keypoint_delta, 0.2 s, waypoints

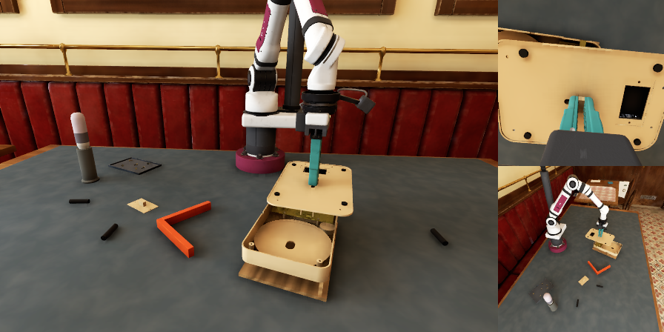R 137 219 517, 2 100 0, 32 -1 95, 7. Camera 334, 0 35 94, 100 -1 0

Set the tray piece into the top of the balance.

R492513501497500505494500491
